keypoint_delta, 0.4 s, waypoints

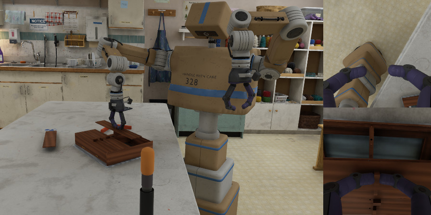R -194 408 1282, 3 100 -1, 67 -3 -74, 2, tips 0 -10 130, 0 9 130. L 276 225 967, 5 100 -1, -87 4 -48, 32, tips 0 25 131, 0 -24 131. Base. Camera 506, 1 23 97, 100 -3 0

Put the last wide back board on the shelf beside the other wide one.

R500509501503500495497500501t500516489i500475481 L500500500497500497504500502t500500500i500500500 B500500500
